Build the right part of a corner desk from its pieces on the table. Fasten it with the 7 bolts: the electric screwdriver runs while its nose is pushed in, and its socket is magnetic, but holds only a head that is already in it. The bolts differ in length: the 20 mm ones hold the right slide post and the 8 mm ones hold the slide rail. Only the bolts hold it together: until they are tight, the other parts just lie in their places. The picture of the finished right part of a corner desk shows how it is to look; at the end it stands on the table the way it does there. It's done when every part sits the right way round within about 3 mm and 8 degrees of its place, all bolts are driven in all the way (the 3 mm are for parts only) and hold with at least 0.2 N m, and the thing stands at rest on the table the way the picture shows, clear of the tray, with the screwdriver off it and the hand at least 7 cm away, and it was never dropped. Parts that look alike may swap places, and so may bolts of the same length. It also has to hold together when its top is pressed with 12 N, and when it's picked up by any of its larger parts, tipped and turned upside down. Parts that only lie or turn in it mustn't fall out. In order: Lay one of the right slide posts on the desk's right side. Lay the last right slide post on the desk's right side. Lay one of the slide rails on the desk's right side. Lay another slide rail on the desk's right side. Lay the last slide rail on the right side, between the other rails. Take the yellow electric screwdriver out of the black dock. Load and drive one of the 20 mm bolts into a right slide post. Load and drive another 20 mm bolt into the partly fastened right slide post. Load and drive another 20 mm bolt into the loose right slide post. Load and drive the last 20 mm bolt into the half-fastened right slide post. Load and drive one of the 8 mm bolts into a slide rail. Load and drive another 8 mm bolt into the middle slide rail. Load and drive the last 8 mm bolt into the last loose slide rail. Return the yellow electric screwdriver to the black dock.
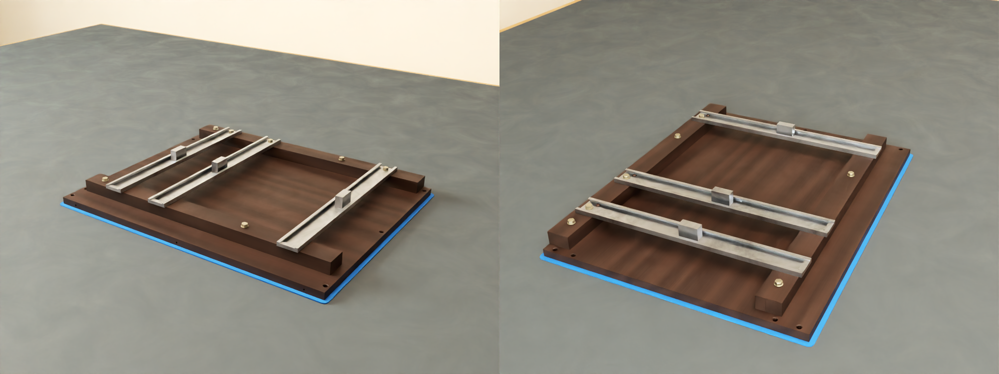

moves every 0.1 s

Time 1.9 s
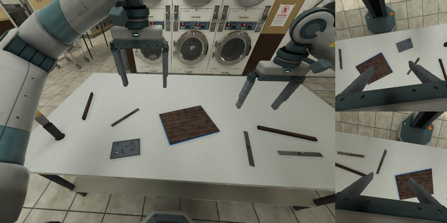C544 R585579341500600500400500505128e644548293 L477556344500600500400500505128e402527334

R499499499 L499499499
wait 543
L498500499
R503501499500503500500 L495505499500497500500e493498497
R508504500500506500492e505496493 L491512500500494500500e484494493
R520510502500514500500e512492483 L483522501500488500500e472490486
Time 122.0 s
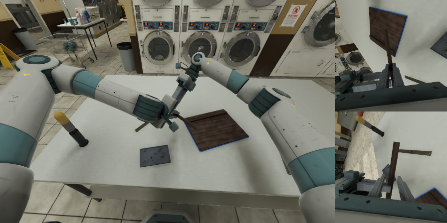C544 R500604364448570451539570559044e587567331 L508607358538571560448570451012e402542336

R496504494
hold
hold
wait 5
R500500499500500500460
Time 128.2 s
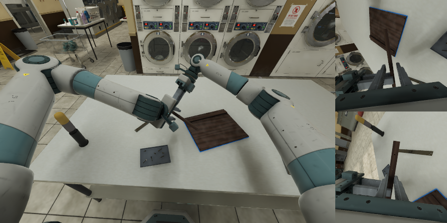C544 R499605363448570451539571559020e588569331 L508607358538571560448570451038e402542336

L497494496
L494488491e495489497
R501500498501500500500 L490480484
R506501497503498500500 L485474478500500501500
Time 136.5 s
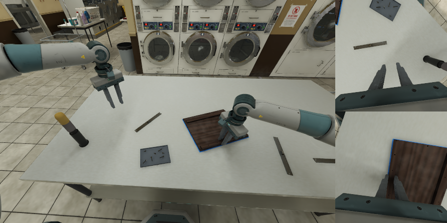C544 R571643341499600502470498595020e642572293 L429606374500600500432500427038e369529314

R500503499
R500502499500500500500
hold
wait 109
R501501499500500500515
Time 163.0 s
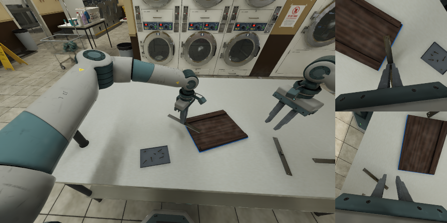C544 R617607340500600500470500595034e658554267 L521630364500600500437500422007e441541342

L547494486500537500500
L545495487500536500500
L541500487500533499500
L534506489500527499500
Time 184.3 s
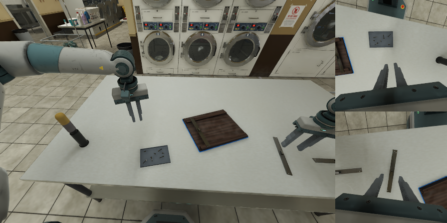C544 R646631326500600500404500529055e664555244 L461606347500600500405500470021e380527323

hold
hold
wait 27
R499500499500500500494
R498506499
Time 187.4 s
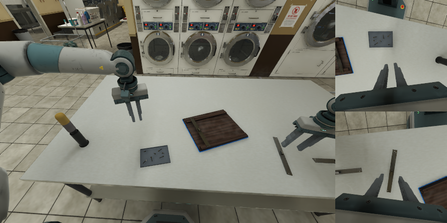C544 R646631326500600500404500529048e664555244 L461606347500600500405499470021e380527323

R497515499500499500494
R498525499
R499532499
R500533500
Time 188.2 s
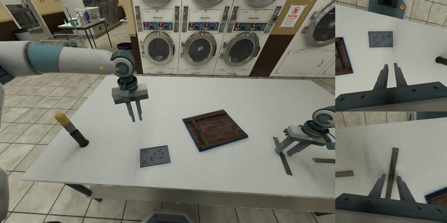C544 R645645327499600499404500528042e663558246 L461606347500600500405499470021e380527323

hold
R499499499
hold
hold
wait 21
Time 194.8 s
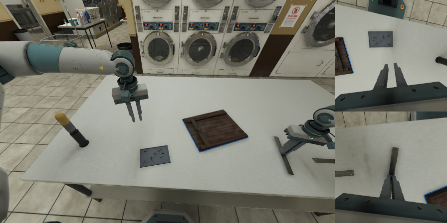C544 R645643327499600500404500528007e663557246 L461606347500600500405499470021e380527323

R491470507500497499500
R483469515500494500500
R472473526500490500500
R462480535500488500500
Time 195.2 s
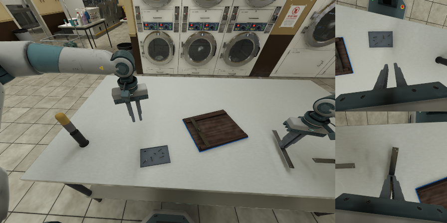C544 R640635332499600500402500521007e663557249 L461606347500600500405499470021e380527323

R454486542500486500500
R449489546500484500500
R447490547500483500500
R446489546501483500500
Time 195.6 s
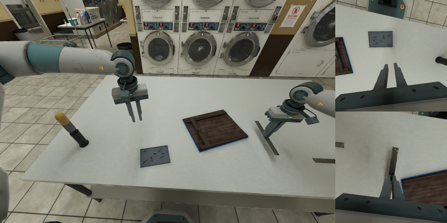C544 R624631346499600499400499504007e658560266 L461606347499600500405499470021e380527323

R446489546501483500500
R446491548501484500500
R446493549501484500500e465503562
R446494549501484500500
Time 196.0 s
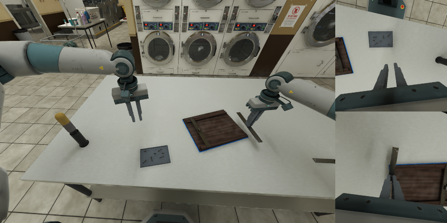C544 R607629362499600499401499486007e649563284 L461606347499600500405499470021e380527323

R450498544501485499500
R458502536501487499500
R469509526501490500500
R480515515501493500500
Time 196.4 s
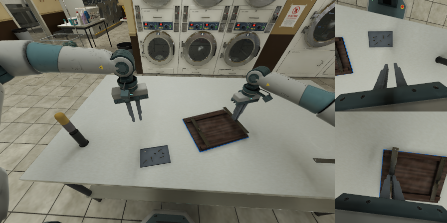C544 R595630373500600500404500472007e639563299 L461605347500600500405500470021e380527322

R489518507
R494517502
R497512500
hold
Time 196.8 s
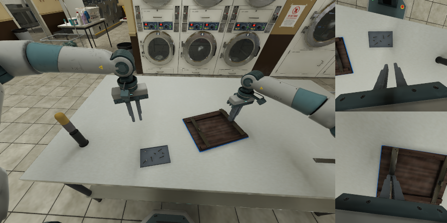C544 R592635374500600500405500470007e636566301 L461605347500600500405500470021e380527323

hold
hold
hold
hold
hold
hold
L500499499
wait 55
R500500499
R500503499
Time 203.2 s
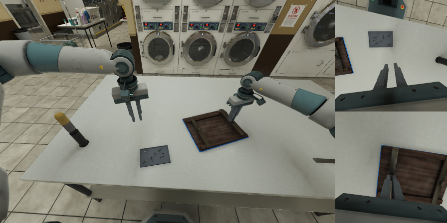C544 R592636374500600500405500470007e636566301 L461605347500600500405500470021e380527323

R500506499
R500509499
R500509499499500499500
R500508499
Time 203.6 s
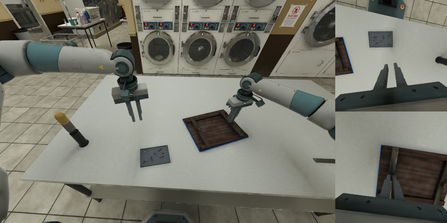C544 R593638374500600500405500470007e636567301 L461605347500600500405500470021e380527323

R500506499
R499504499500500500500
hold
hold
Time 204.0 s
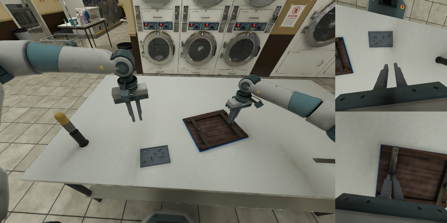C544 R593640374500600499405500470007e636568301 L461605347500600500405500470021e380527323

hold
R500500499
hold
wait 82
R500500499500500500515
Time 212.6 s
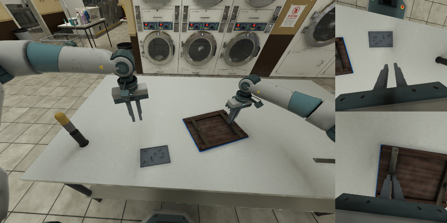C544 R593640375500600499405500470007e636568301 L461605347500600500405500470021e380527323

R500500499500500500514
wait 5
R499499499
hold
R499496499
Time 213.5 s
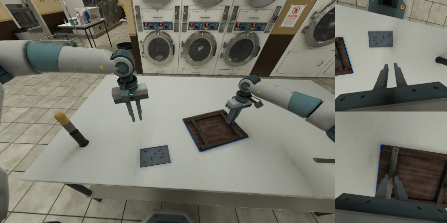C544 R593641374500600499405500470021e636568301 L461605347500600500405500470021e380527323

R499491499
R500482499
R501474499500501500504
R507469496500504500500
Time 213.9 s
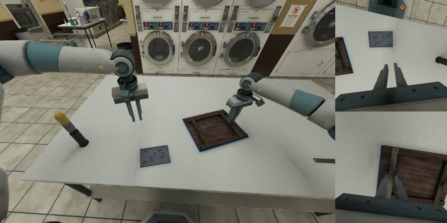C544 R593637374500600499405500470021e636566301 L461605347500600500405500470021e380527323

R515468492500508500500
R528473484500514500500
R541481476500519500507
R551489470500524500500
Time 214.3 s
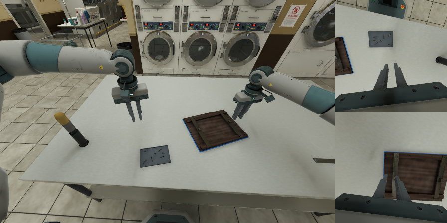C544 R600628371500600499402500482028e641562296 L461605347500600500405500470021e380527323

R557496467500527500503
R559499467500529500500
R560500468500529500500
R560500469500530500500
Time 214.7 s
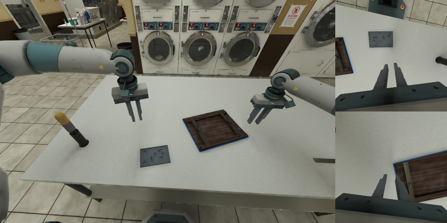C544 R618627361500600500401500513031e651561282 L461605347500600500405500470021e380527323

R560499470500529500505
R561498469500530500500
R562497468500529499503e516490461
R563497467500530499500
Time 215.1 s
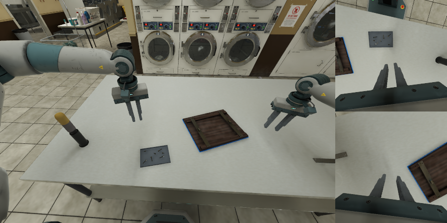C544 R638628352500600500410500544039e657560268 L461605347500600500405500470021e380527323

R562496468500529499503
R562498467500530500500
R562497466500529500503
R563496466500530500500
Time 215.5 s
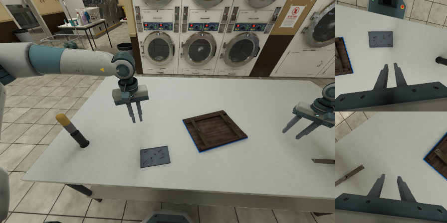C544 R658629342500600500429500571045e661558256 L461607347500600500405500470021e380528323

R562494466500529500503
R561494467500529499500
R559495466500529499503
R558498466500530499500
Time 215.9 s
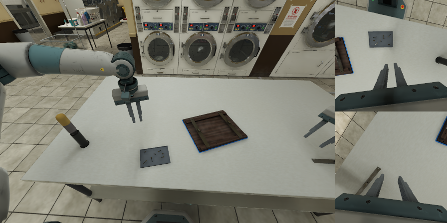C544 R678627332499600500455500589051e663555248 L461607347500600500405500470021e380528323

R558500467500530499503
R557501469500529500500
R556501472500527499500
R549503476500523499500
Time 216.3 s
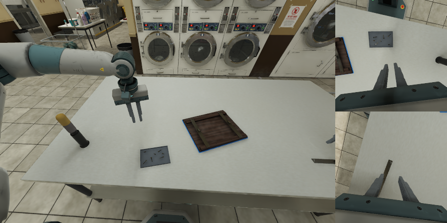C544 R696628322499600500486500599054e664554243 L461607347500600500405500470021e380528323

R539506481500519499500
R525508486500513499500
R514508491500508499504
R506506495
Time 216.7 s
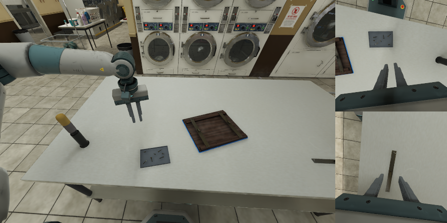C544 R707631317499600500504500600058e664555244 L461607347500600500405499470021e380528323

R502503498500501499497
hold
hold
hold
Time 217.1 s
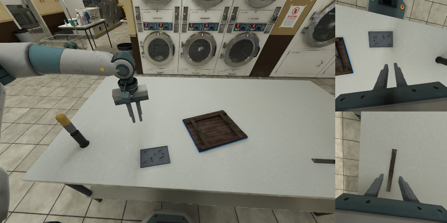C544 R707632317500600500505500600055e664555244 L461607347500600500405499470021e380528323

hold
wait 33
R499502499500500500493
R499508499
R499518499500500500488
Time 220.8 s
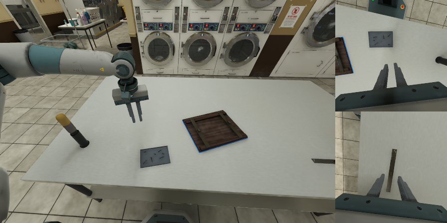C544 R707633317500600500505500600042e664556244 L461607347500600500405499470021e380528323

R500528499
R501532500
R501532500
R499526500
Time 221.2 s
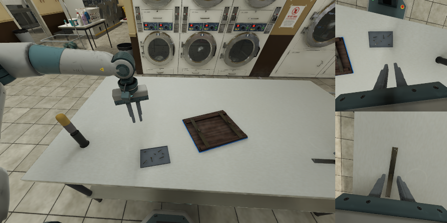C544 R708643317500600500504500600042e663558246 L461607347500600500405499470021e380528323

R498518499
R498509498
hold
hold
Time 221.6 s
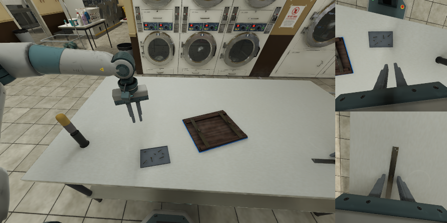C544 R707647317500600500504500600042e663560247 L461607347500600500405499470021e380528323

R499499499
hold
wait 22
R499498499500500500460
R499498499500500500460
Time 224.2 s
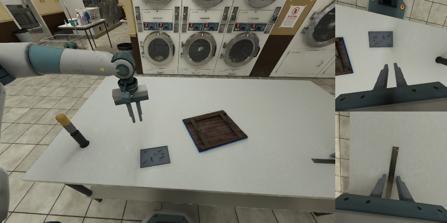C544 R707647317500600500505500600022e663560247 L461607347500600500405499470021e380528323

R499498499500500500478
hold
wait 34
R499496499
R498492499
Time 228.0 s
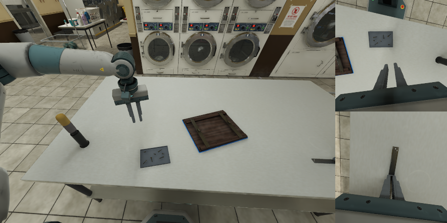C544 R707647316500600500504500600007e663560247 L461607347500600500405499470021e380528323

R497485499
R495476500500498500500
R488471503500495500500
R476470507500491500500
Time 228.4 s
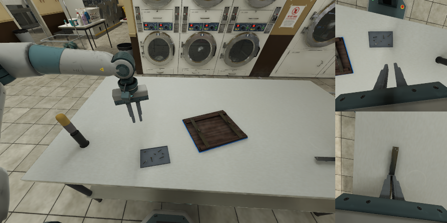C544 R706640317500600500502500600007e663558245 L461607347500600500405499470021e380528323

R462475513500485500500
R449482519500480500500
R441488524500476501500
R436491526500473501500
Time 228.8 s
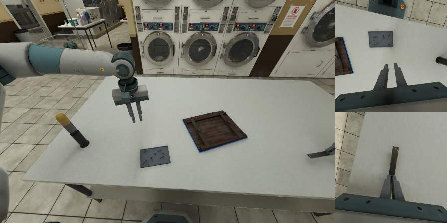C544 R690635323500600500480500598007e664556243 L461607347500600500405499470021e380528323

R435493526500472501500
R433495526500472501500
R432495527500472501500e497504521
R432495527500472501500
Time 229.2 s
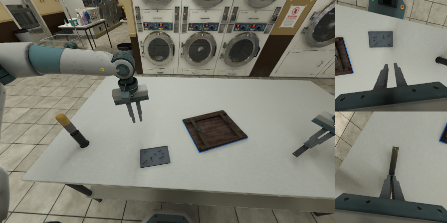C544 R669634332500600500451500587007e663557247 L461607347499600500405499470021e380528323

R433493527500472500500
R434493527500472500500
R434494528500472500500
R434494530500472501500
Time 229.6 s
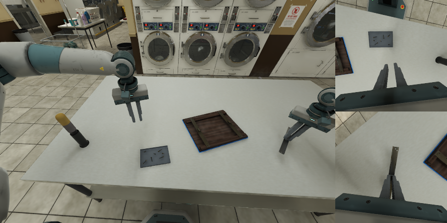C544 R649632341500600500427501568007e661558255 L461606347499600500405499470021e380527323

R434495531500472501500e487508543
R434496531500472501500
R435496530500472500500
R434495530500472500500
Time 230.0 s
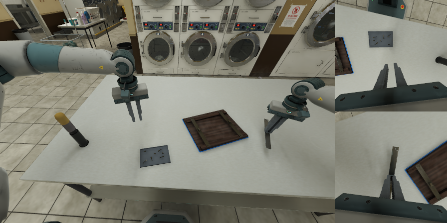C544 R628630351500600499409500542007e657560269 L461605347499600500405499470021e380527323

R434494529501472500500
R433494527501472501500
R433495526501472501500
R433496526500472500500
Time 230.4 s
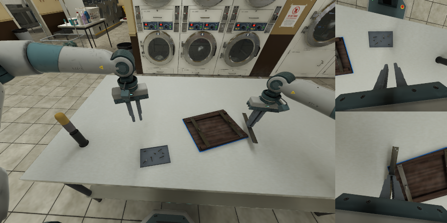C544 R607629360499600500401499513007e650562283 L461605347499600500405499470021e380527323

R433497526500472500500
R434496525500473500500
R439498523501475500500
R447502519501478500500e467502537
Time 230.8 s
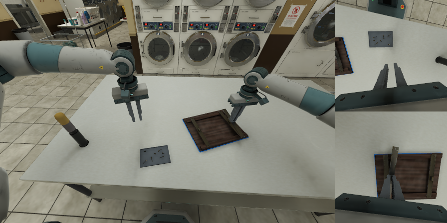C544 R587628368500600500401500483007e639564298 L461605347500600500405499470021e381527323

R459509515501483500500
R474517511500489500500
R486520506500494500500
R494518502
